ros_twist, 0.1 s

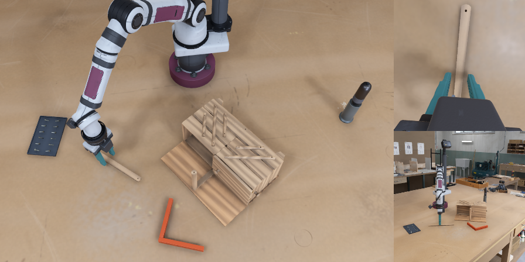R 337 -314 29, 0 0 -100, 76 -64 0, 32. Camera 879 -82 1090, -49 5 -87, 13 99 -1

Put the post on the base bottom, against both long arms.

twist: {linear: {x: -0.002, y: -0.002, z: -0.003}, angular: {x: 0.00, y: 0.00, z: 0.00}}
gripper: {position: 0.032}
